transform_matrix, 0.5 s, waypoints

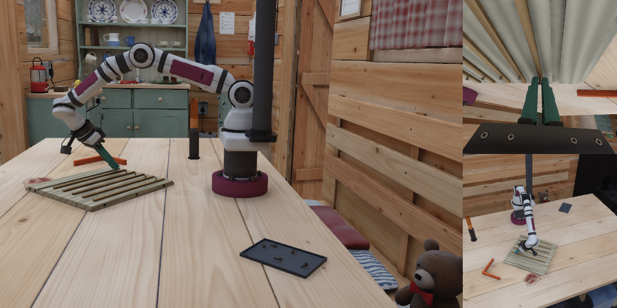R 392 -147 803, -50 -35 -79, 59 -81 -2, 6. Camera 188 1221 1149, -13 -97 -22, -99 12 2
matrix: 0.631 0.589 -0.505 0.392 0.476 -0.808 -0.347 -0.147 -0.612 -0.021 -0.790 0.803; gripper: 0.006

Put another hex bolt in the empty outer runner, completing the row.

matrix: 0.630 0.589 -0.505 0.392 0.476 -0.808 -0.348 -0.147 -0.613 -0.021 -0.789 0.801; gripper: 0.000
